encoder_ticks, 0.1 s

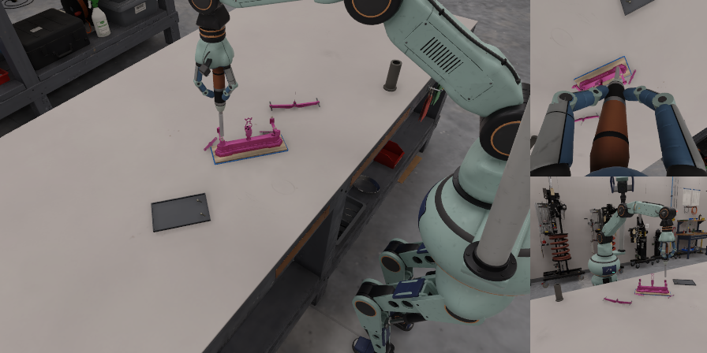R joints -16 42 55 -2 74 18, 607 172 242, 1 2 -100, 100 -3 1, 22, tips 0 -25 145, 14 8 144, -15 8 144. Torso joints 253. Base. Camera -13 787 836, 42 -55 -73, -80 -60 -1
1871,2523,2669,2031,2892,2247,22,0,-25,145,14,8,144,-15,8,144,253,0,0,2048

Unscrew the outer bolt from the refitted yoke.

1872,2517,2680,2028,2883,2435,8,-2,4,130,-6,-5,129,14,-17,116,253,0,0,2048
